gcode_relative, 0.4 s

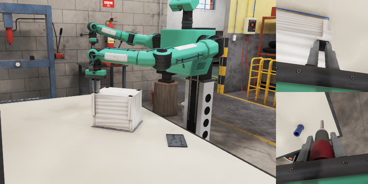R 397 -721 372, 0 0 -100, -35 -94 0, 36. L 713 -67 216, 0 0 -100, 59 -80 0, 13. Base. Camera 1371 1210 559, -58 -78 -24, -80 60 2

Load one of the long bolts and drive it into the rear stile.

T1 G91 G1 X0.0 Y0.0 Z0.0 A0.0 B0.0 C0.0 S26.7
T2 G91 G1 X-1.1 Y4.1 Z11.2
